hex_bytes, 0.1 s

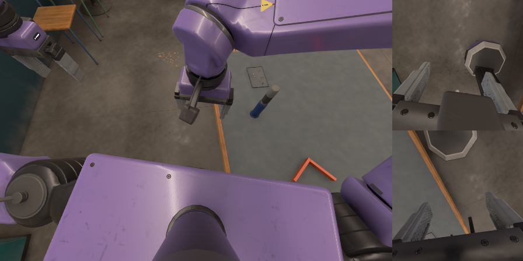R 17 332 186, 0 100 -1, -99 0 14, 94. L -372 311 291, 0 100 0, 99 0 -14, 94. Base. Camera 668, 0 93 36, 100 0 0

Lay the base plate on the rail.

800800800800800800000800800800800800800000840800800
